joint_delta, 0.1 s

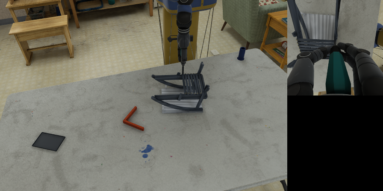R joints 113 43 -121 109 -70 13 -13, 727 -277 233, -2 2 -100, -97 24 3, 17, tips 0 -23 176, 15 16 177, -15 19 177. Torso joints 726. Base. Camera 1864 -687 1038, -74 11 -66, 20 98 -7

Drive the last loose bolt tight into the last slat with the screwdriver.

R498500499501502497501486t500520491i500483492m500483493 B500500500
